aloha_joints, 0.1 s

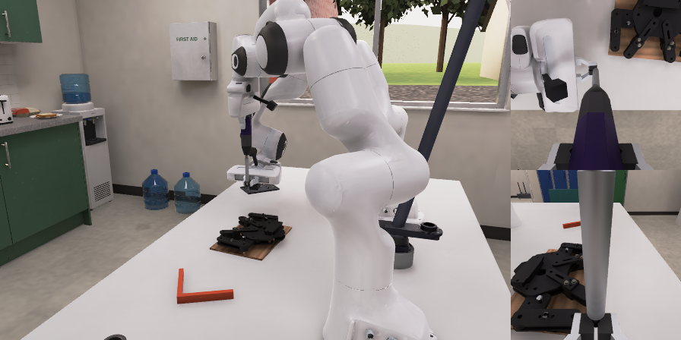R joints -15 27 12 135 81 77 20, 506 -189 125, 0 99 -17, 100 0 0, 3. L joints 40 28 14 79 -7 73 54, 507 -179 337, 1 0 -100, 0 100 0, 34. Camera 18 1080 545, 33 -91 -26, -94 -34 -1
[0.690, 0.495, 0.249, 1.379, -0.128, 1.280, 0.948, 0.42, -0.262, 0.478, 0.217, 2.349, 1.417, 1.340, 0.341, 0.03]

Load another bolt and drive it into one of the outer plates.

[0.690, 0.495, 0.248, 1.385, -0.129, 1.273, 0.948, 0.30, -0.262, 0.476, 0.217, 2.350, 1.417, 1.341, 0.342, 0.00]
